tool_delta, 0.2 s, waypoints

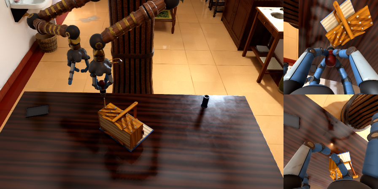R -389 934 1280, 0 100 0, 97 0 -23, 9, tips 0 -14 163, 146 0 157, 0 14 163, -146 0 158. L -213 875 1073, -2 100 3, 88 3 -48, 28, tips 0 23 178, 22 0 177, 0 -24 178, -24 0 178. Base. Camera 1982, 1 66 75, 100 -2 0

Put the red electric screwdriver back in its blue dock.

R500500499499501501499t500500500i500500500m500500500r500500500 L500500500500500500486t502473482i462501473m500542469r537499474 B500500500
